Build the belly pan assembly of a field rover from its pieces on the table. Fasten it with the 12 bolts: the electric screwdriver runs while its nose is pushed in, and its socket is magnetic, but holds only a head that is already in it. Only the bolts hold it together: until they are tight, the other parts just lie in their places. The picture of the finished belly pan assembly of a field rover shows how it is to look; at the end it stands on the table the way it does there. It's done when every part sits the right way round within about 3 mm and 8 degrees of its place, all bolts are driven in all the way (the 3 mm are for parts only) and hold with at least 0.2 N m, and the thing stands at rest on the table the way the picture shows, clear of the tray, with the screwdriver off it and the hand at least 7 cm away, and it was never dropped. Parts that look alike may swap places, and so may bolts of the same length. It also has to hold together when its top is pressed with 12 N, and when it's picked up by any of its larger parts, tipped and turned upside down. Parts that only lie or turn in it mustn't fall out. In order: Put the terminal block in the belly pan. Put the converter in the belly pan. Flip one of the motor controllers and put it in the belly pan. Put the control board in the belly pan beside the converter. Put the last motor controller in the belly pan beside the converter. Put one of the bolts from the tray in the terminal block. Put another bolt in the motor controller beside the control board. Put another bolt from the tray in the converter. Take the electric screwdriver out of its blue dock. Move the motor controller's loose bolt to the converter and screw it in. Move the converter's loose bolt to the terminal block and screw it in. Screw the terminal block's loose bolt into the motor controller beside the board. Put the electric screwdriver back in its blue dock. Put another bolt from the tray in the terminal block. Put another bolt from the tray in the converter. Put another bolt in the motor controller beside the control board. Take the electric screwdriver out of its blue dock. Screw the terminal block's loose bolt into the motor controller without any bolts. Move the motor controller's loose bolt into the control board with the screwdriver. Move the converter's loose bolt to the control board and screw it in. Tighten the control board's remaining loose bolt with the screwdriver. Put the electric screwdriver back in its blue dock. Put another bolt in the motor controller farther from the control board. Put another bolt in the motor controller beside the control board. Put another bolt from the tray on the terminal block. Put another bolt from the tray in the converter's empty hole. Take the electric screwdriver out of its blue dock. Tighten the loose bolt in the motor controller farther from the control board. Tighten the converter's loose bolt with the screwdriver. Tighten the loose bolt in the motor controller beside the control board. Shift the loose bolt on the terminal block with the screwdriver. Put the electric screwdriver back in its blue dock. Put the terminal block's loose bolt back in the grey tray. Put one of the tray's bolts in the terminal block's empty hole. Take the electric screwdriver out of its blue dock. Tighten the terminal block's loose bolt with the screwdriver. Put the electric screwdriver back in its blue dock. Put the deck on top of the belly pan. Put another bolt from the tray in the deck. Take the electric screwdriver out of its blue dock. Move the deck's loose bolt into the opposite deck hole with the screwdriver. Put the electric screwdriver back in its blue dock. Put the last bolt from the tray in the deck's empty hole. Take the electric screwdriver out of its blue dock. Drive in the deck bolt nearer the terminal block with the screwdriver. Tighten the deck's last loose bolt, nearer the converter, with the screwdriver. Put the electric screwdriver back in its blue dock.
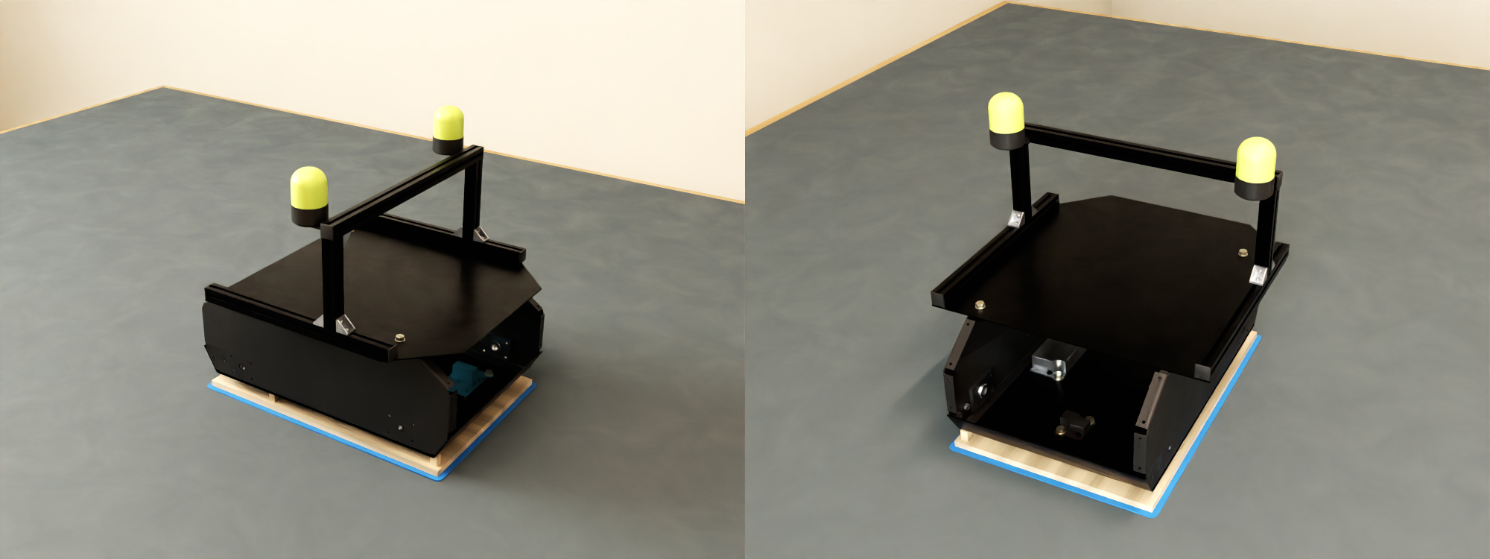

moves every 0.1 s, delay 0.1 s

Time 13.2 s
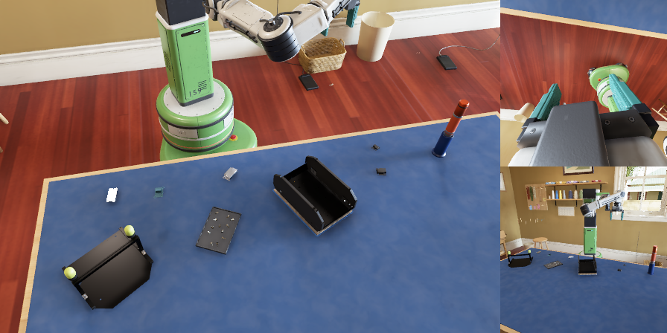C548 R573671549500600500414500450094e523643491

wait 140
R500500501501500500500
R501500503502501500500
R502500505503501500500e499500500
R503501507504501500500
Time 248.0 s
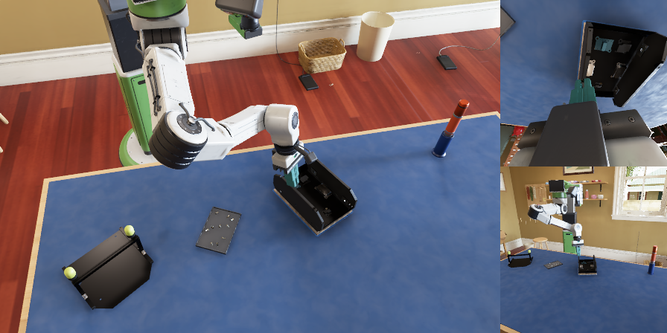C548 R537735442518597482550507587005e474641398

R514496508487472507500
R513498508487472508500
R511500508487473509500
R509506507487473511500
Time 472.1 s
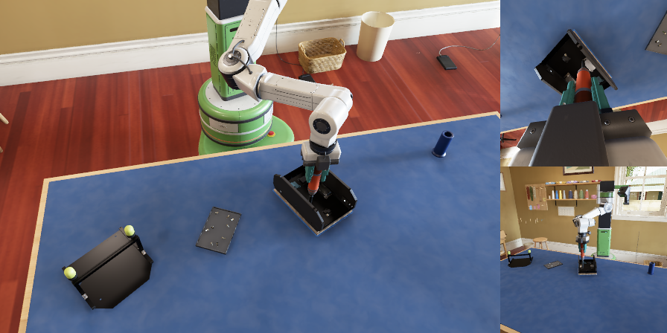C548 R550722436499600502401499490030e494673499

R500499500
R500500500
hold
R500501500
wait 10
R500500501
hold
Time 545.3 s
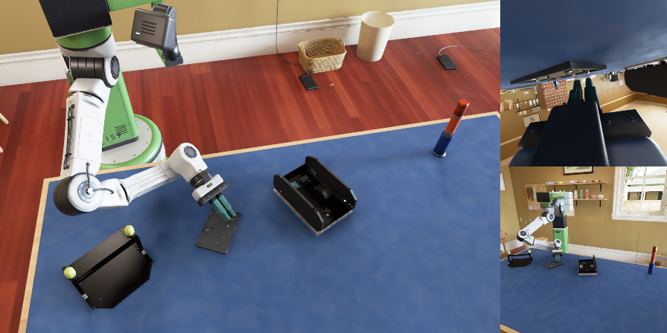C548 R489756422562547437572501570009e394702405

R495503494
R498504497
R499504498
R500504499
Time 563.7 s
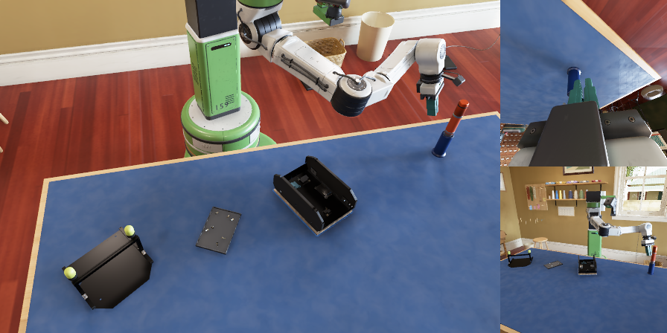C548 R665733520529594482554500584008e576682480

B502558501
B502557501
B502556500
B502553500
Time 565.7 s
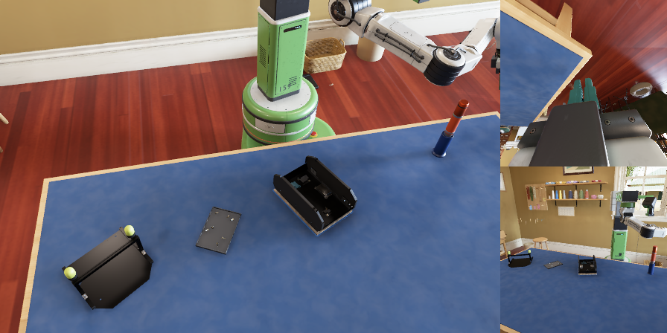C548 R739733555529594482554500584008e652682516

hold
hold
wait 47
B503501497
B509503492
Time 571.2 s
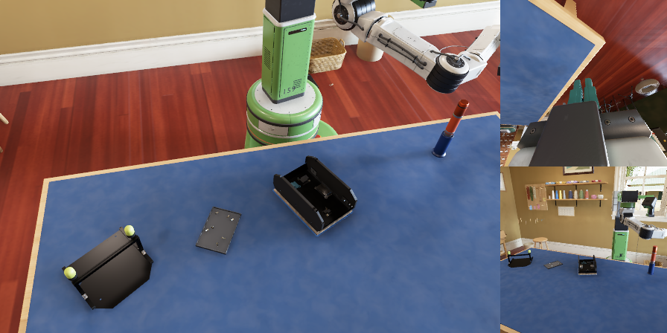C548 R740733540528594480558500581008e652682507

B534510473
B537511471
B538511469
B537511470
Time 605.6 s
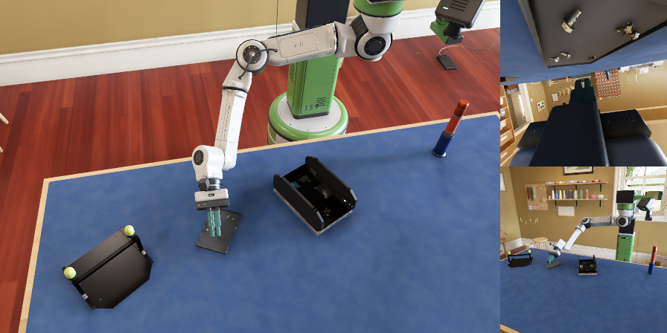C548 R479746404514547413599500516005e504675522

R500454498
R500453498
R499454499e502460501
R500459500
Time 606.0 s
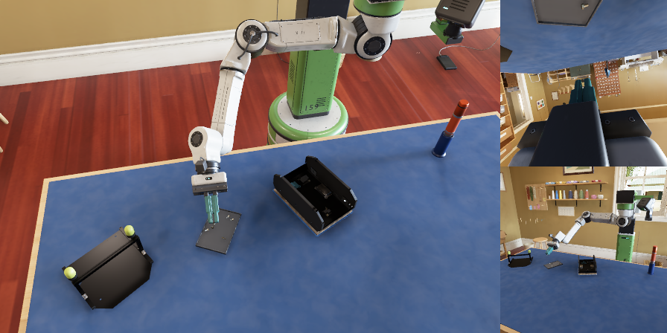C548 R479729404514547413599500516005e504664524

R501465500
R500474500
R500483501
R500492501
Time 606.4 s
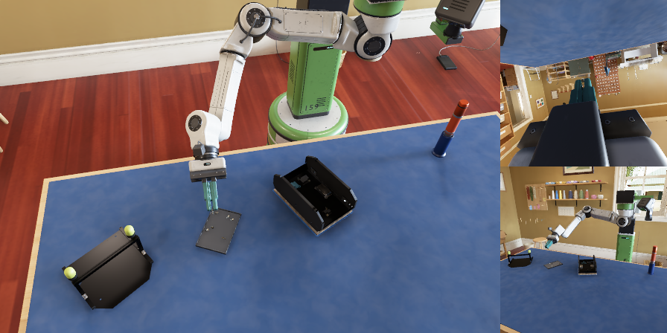C548 R479715404514547413599500516005e505650524

R500497500
hold
hold
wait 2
B493500500
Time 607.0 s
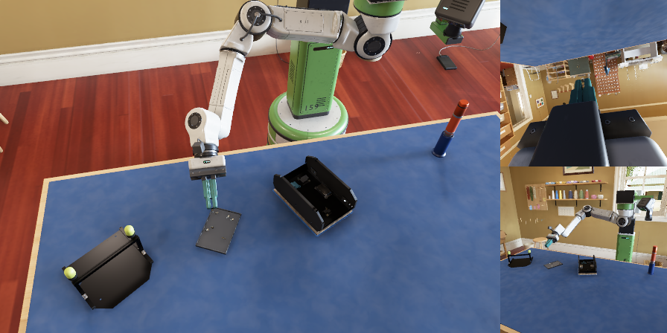C548 R479714404514547413599500516005e505650524

B480500500
B467501500
B456501499
B448501499
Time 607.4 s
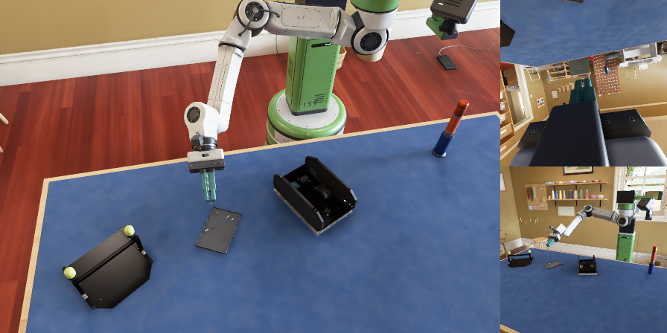C548 R478714412514547413599500516005e503650533

B445501500
B446501500
B451501499
B460501499
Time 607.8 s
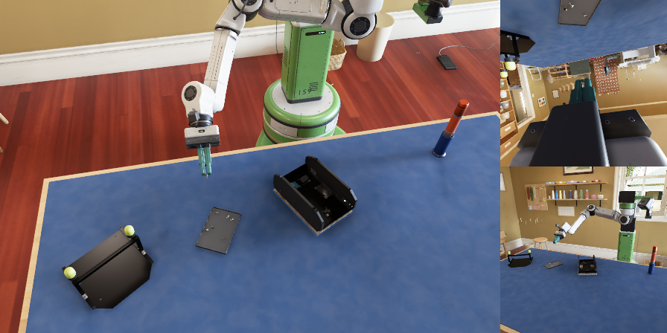C548 R472714438514547413599500516005e498650561

B473501500
B487500500
hold
hold
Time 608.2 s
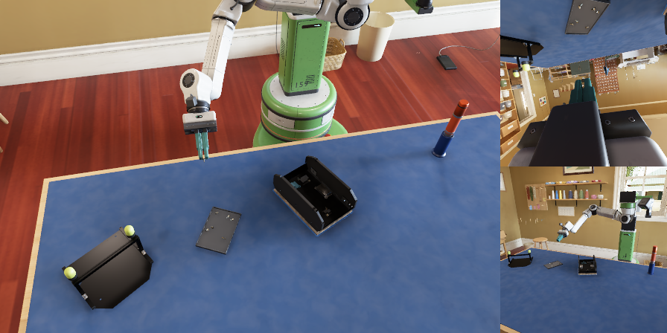C548 R470714448514546413599500516005e496650568

hold
hold
hold
hold
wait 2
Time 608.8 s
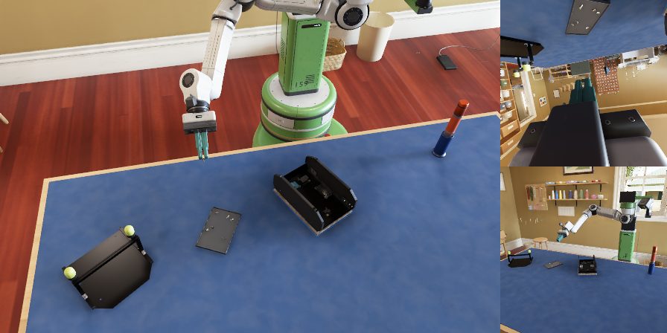C548 R470714448514547413599500516005e496650568

hold
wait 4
R501500498501501500500
R503501494502502499500
R506502490502503499500
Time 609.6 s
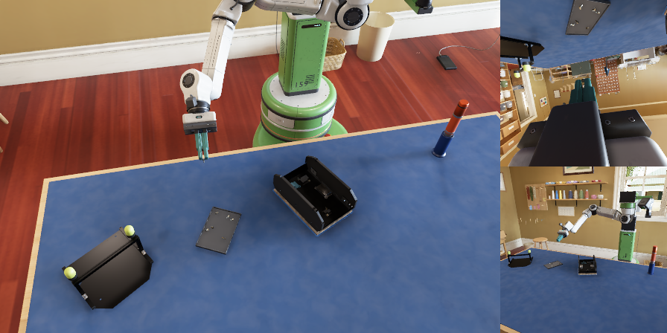C548 R471714446513548413599499514005e496649567

R508503488503505499500
R510503485504507498500
R513503482506508498500
R516505480507509497500
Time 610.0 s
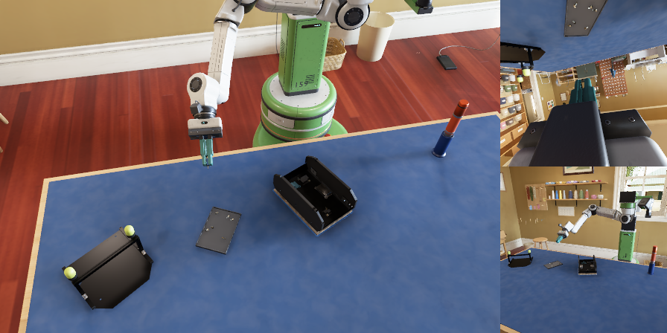C548 R474716441507551415600496506005e497650565

R519505478508511496500
R522506478509513495500
R525505479510514494500e507494476
R528505482510515493500
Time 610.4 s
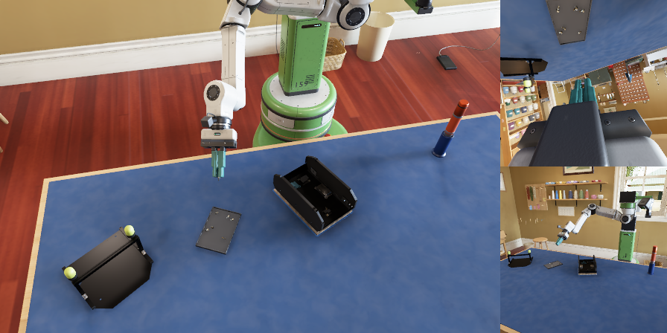C548 R483718432497561421599490489005e499647556

R530505486510514492500e505503480
R529505488509514492500e504510483
R530504491509514491500e502516485
R532502494509514490500e501521486
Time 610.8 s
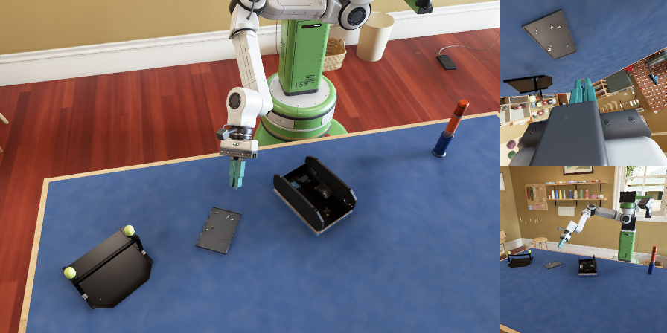C548 R495721426490573432592482466005e501649548

R534501497509514489500e501524487
R537502501509514488500e502528487
R539499505509515486500e502530488
R541497509509514485500e502532490
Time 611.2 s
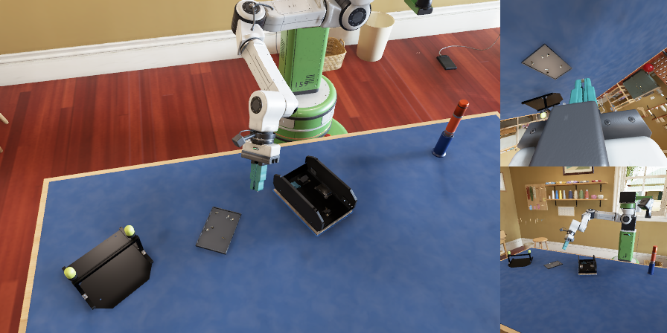C548 R510721426490583445579473445005e502659543

R542496513508513485500e503534493
R541496518507512484500e503538497
R537492521506511485500e502537500
R531493522505508487500e503535503
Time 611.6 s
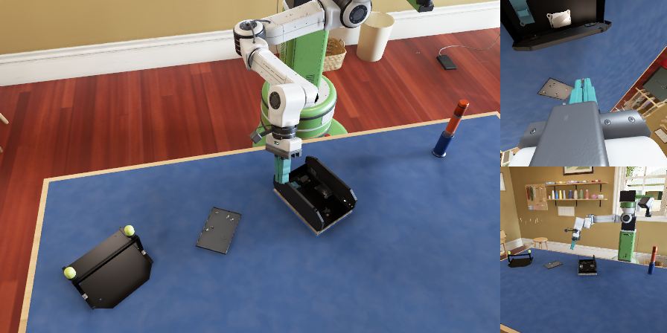C548 R530719433502590456557463427005e503678540

R525493522504506489500e503532504
R518492520503505491500e504526505
R514495518503503492500e504525504
R511494514502502494500e503518504
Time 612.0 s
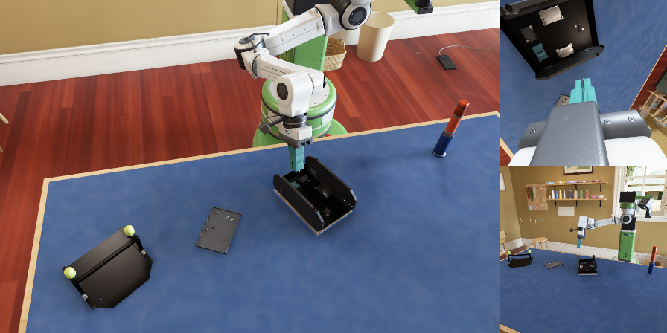C548 R539715442512591460546459421005e504690542

R508497512501501496500e503515503
R505497508501501497500
R503498504
hold
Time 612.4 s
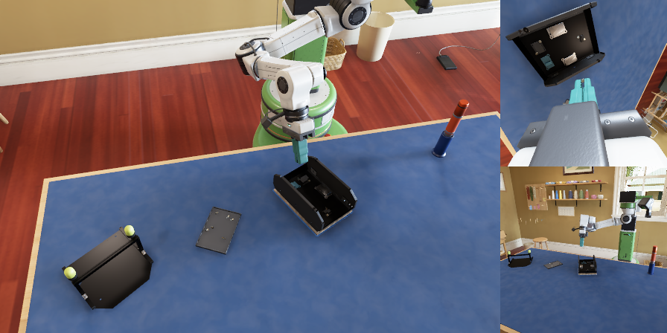C548 R541715445516591461543458420005e505694543

hold
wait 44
R500500501
R501508502
R503520504
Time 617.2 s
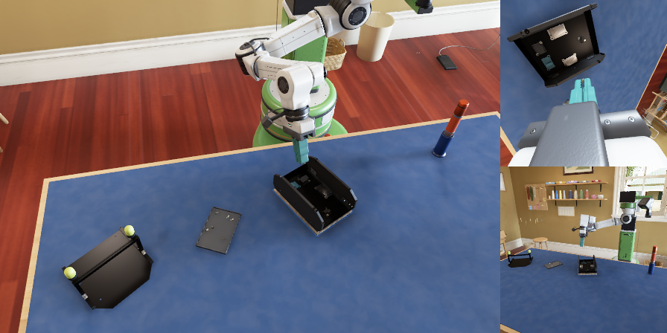C548 R541715446516591461543458420005e505694543

R505532504
R506540505499500499500
R503545503
R500546500
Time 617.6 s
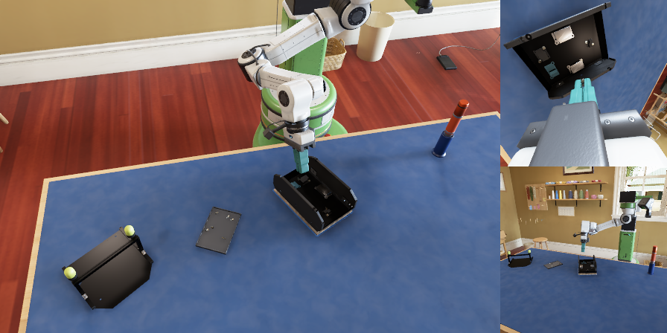C548 R543730448517590461542458420005e507703547

R497545498
R494542497
R495534497
R496525497
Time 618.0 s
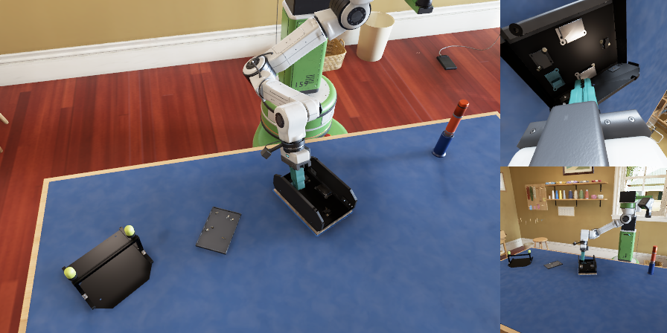C548 R542748447517590461542458420005e511714551

R498515498
R499506500
R500501500
hold
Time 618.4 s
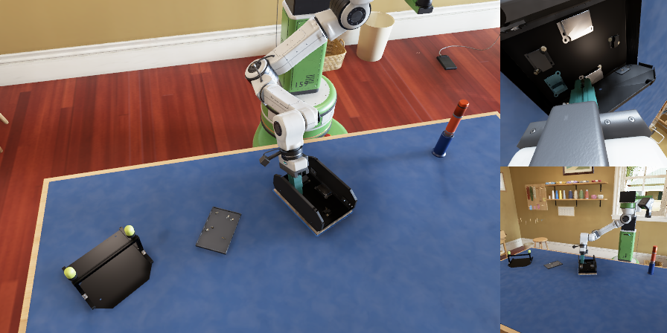C548 R541754446517590461542457420005e513717552

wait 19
R500501500
R499504500
R499505500
R500504500
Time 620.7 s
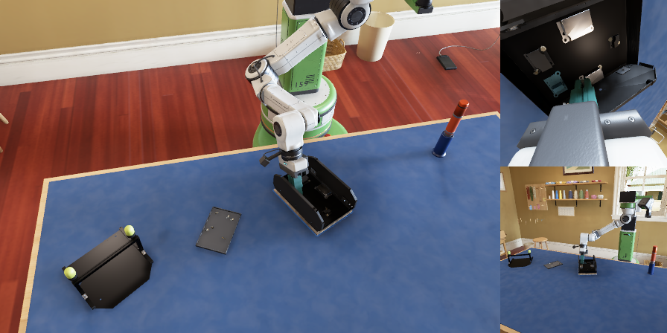C548 R541755446517590461542457420005e513717551

R501503500
R500503501
R500502501
hold
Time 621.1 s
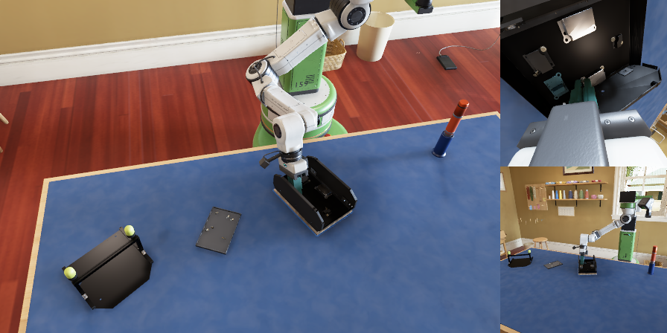C548 R541757446516590461542457420005e514718552

hold
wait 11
R500500499
hold
hold
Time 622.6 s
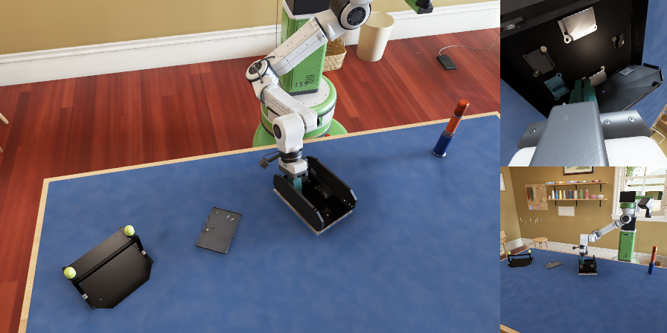C548 R541757446517590461542457420005e514718552

R501499500
hold
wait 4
R500501500
hold
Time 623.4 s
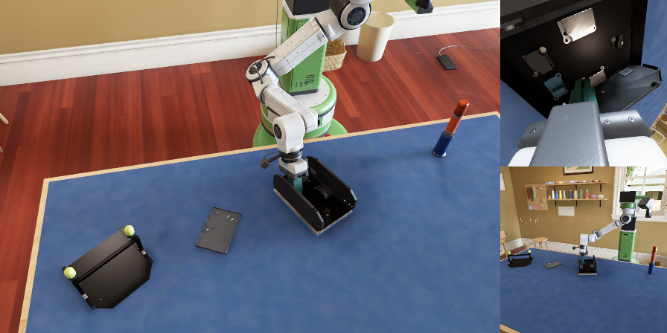C548 R541757446516590461542457420005e514718552

R500502500
hold
hold
R500501500
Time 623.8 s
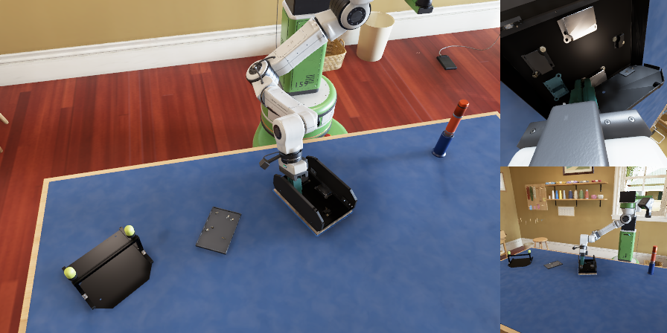C548 R541757445516590460542457420005e514719552

hold
hold
hold
hold
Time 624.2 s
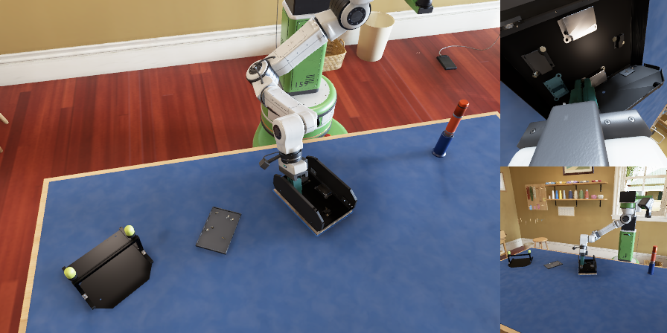C548 R541757445517590460542457420005e514719552

hold
hold
R500501500500500500514
R500501500500500500504
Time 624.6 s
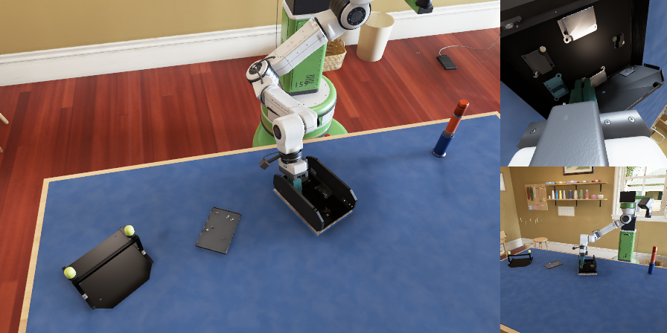C548 R541757445517590460542457420005e514719552

hold
hold
R500500499
R500498499
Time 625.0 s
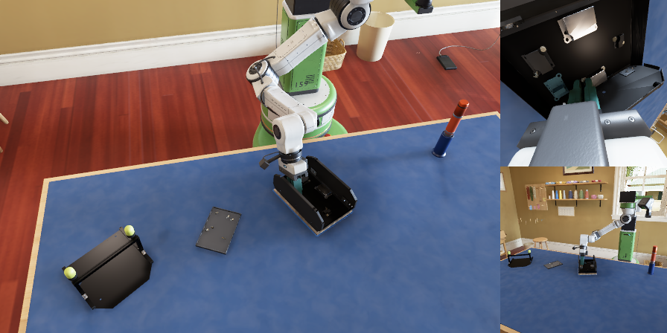C548 R541757445517590460542457420008e514719552

R500496499
R500496500
hold
hold
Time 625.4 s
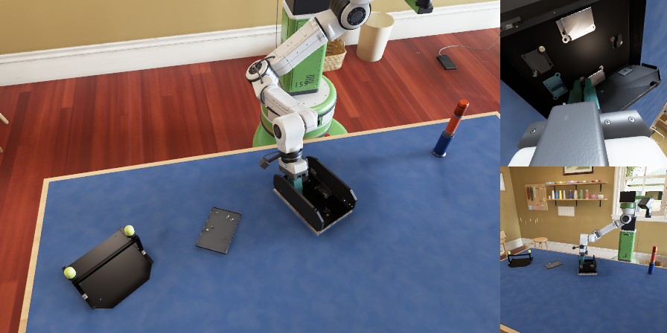C548 R541756445517590460542457420008e514718551

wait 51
R500498500
R500494500e498492499
R500488500e498486499
R500483500e499481500
R500478500e500477500
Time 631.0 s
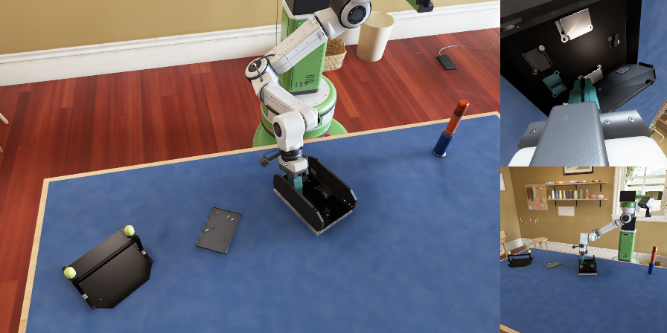C548 R541753445516590460542457420008e513715551

R500473500e501472500
R500469500e501469500
R500466500e502465500
R500464500e503462501
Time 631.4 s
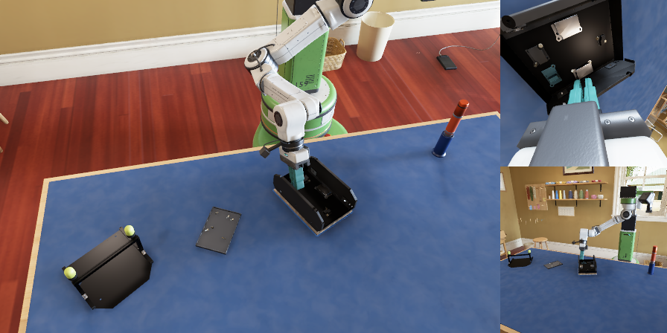C548 R541742445516590460542457420008e513704551

R500464500e506461501
R500466501e508461502
R500468501e510461503
R500470500e512464504
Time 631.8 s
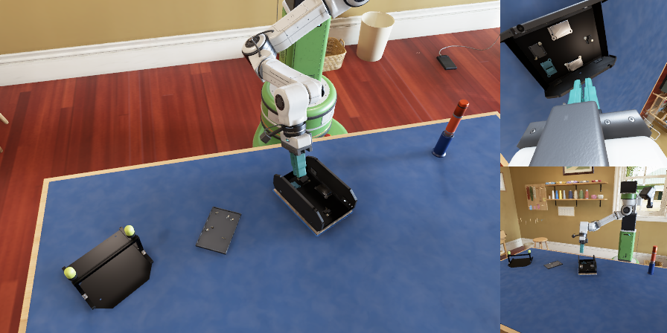C548 R541727445516590460542457420008e510690550

R500475500e514468504
R500480500e515472504
R500486500e514478504
R501492500e514485504
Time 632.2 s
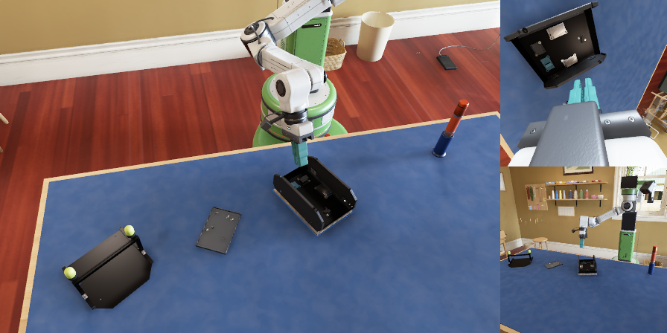C548 R541716445517590460542457420008e510680550

Re512491504
hold
hold
hold
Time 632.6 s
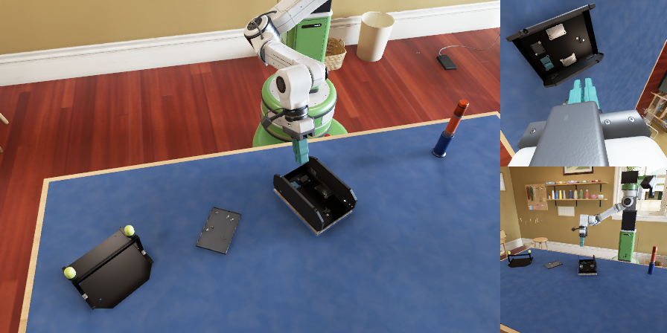C548 R541715445517590460542457420008e513676551

hold
R500499500
hold
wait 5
R506499503501502500540
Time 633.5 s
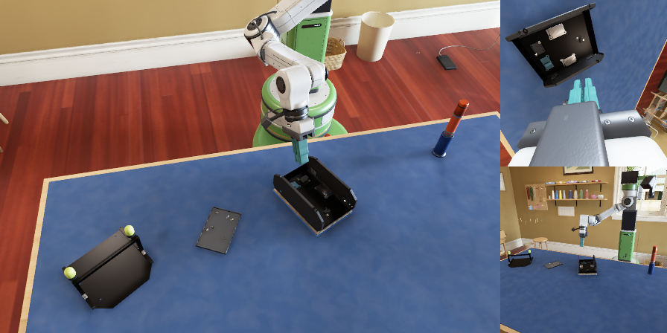C548 R541714445517590460542457420008e513676551

R519498509503505499540
R532496514504508498540
R542493517505510497540
R546491519506511497540
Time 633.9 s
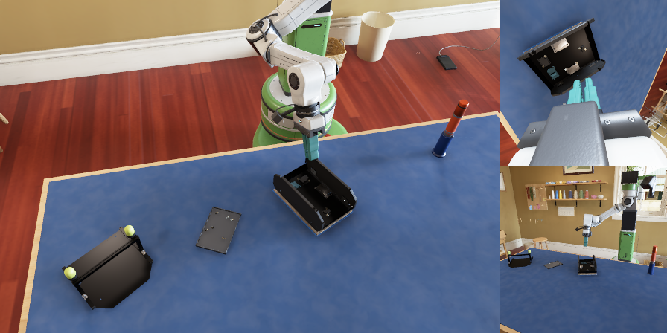C548 R551713450515592463534460415014e514678551

R547492520507512498500
R547493520506512498500
R547494520506512498500e514507483
R547494520506512498500
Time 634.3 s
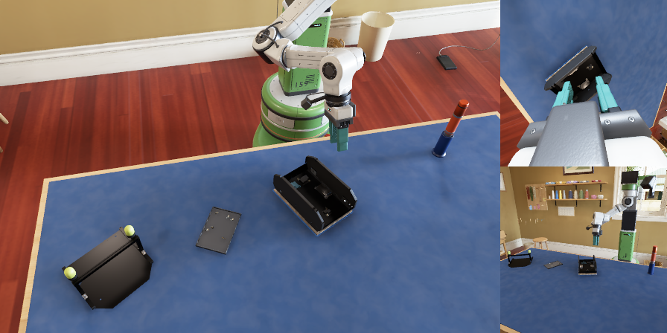C548 R571710458512594469517467407049e520683546

R547493520506512498500e508493476
R547492520506512498500e500479470
R547492519506512498500e502475466
R548493519506512498500e506472463
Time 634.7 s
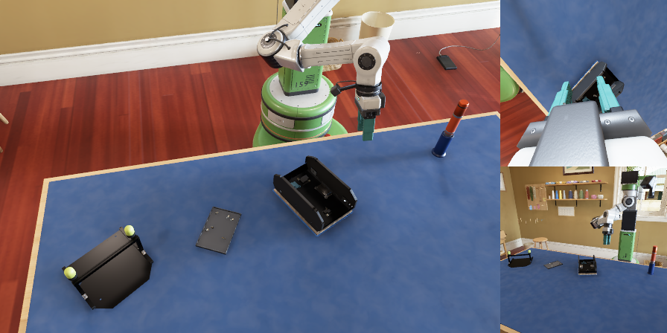C548 R591707467509596475499475403050e523680536

R547493519506512498500e509466460
R546494519506512499500e515469459
R547494519506512499500e522472459
R547493520505512499500e528474461
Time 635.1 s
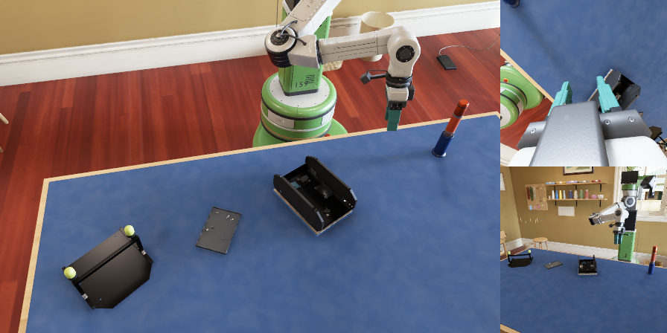C548 R611704475507598482482483403050e528668519

R547493520505512499500e533477463
R548494519505513499500e538480465
R546493519505513499500e540480468
R546492519505513500500e543485473
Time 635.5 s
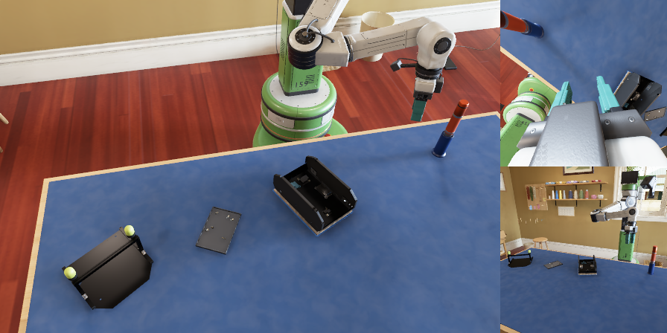C548 R631702483504599487464490407050e542657503

R547493518505512500500e546481474
R548494519505512500500e549483478
R547493519505513500500
R547492520505513501500
